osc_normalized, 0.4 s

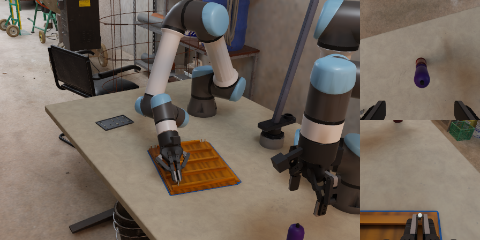R 525 60 811, 19 71 -68, 97 -26 0, 6. L 543 581 1056, 1 0 -100, -26 -97 0, 85. Camera 1157 989 1547, -51 -75 -43, -83 55 4

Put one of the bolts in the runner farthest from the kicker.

[0.000, 0.000, -0.019, 0.000, 0.000, 0.000, 1.00, 0.000, 0.000, 0.000, 0.000, 0.000, 0.000, -1.00]
